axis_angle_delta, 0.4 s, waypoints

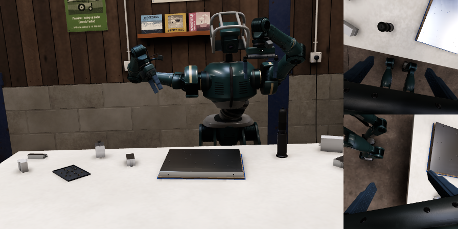R 294 -377 1031, 14 43 -89, 91 29 28, 110. L 505 88 1100, 0 0 -100, 0 -100 0, 110. Base. Camera 2027 -178 1279, -97 -8 -21, -7 100 -5

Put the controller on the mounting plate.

right position: 2.7 4.7 -2.4; rotation: 0.31 0.70 -0.65 19.0
left position: 0.0 0.0 0.0
